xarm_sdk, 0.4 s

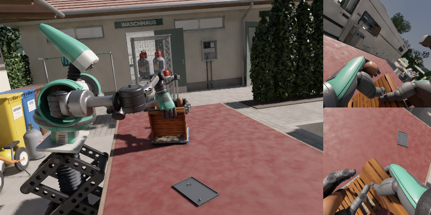R 547 -11 164, 16 45 -88, 15 -89 -43, 0, tips 26 44 122, 20 57 122, 4 46 124, -11 46 119, -28 51 108. L 608 9 199, -12 -98 -17, -98 14 -10, 39, tips 13 -8 124, 21 -62 125, 4 -62 125, -13 -63 121, -27 -65 109. Base. Camera 359 -1144 481, 12 97 -22, 99 -14 -9
right.set_servo_cartesian([547.1, -10.8, 163.7, -153.8, -12.1, 3.8])
right.set_gripper_position(0)
right.move_thumb(25.9, 43.7, 122.3)
right.move_index(20.4, 57.1, 121.6)
right.move_middle(4.0, 45.9, 124.1)
right.move_ring(-11.3, 45.6, 119.0)
right.move_little(-27.5, 51.3, 108.3)
left.set_servo_cartesian([608.5, 9.1, 198.9, -150.2, -78.6, -127.5])
left.set_gripper_position(344)
left.move_thumb(12.7, -8.2, 123.8)
left.move_index(20.7, -62.0, 125.1)
left.move_middle(4.3, -62.1, 125.3)
left.move_ring(-12.6, -62.8, 121.4)
left.move_little(-27.5, -65.1, 109.4)
base.move(0.0, 0.0, 0.0)

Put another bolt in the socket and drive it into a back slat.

right.set_servo_cartesian([547.2, -8.3, 165.2, -155.1, -12.2, 4.7])
right.move_thumb(22.2, 80.7, 99.2)
right.move_index(20.2, 42.9, 116.5)
right.move_middle(5.6, 34.6, 117.7)
right.move_little(-27.6, 51.3, 108.2)
left.set_servo_cartesian([606.6, 4.7, 197.7, -146.7, -78.4, -131.1])
left.set_gripper_position(209)
left.move_thumb(14.9, -31.4, 124.1)
left.move_index(20.7, -61.8, 125.5)
left.move_middle(4.3, -62.2, 125.4)
left.move_ring(-11.7, -62.8, 121.3)
left.move_little(-27.3, -65.8, 109.4)
base.move(-0.1, 0.0, 0.0)
